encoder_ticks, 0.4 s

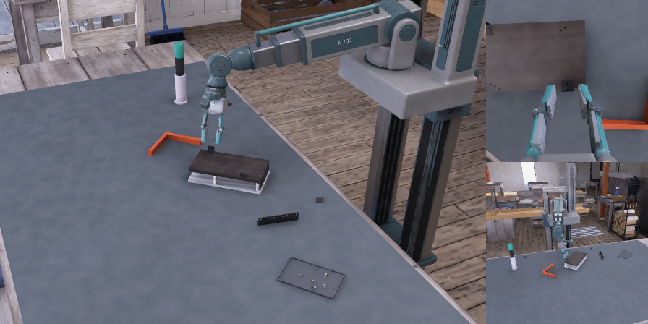R joints 13 80 56 53 16 -72 115, 643 -71 95, 21 23 -95, 75 -66 1, 34. Torso joints 680. Base. Camera 1324 1510 1097, -38 -75 -54, -90 44 2
2191,2958,56,53,2230,1230,3351,34,680,0,0,2048

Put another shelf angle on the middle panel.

2195,2974,54,51,2230,1213,3351,34,680,0,0,2048
